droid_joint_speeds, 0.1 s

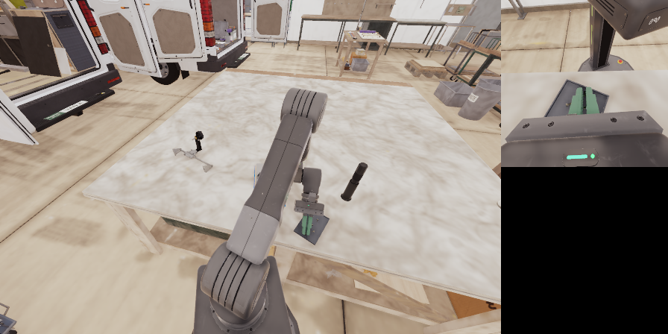R joints 36 63 90 -13 74 -8, 267 -286 18, -71 24 -67, 32 95 0, 6. Torso joints 449. Base. Camera -86 -13 736, 73 -10 -68, -13 -99 0

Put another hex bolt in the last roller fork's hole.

[0.00, -0.04, 0.01, 0.00, 0.03, -0.01, 0.96, 0.000, 0.000, 0.000, 0.00]
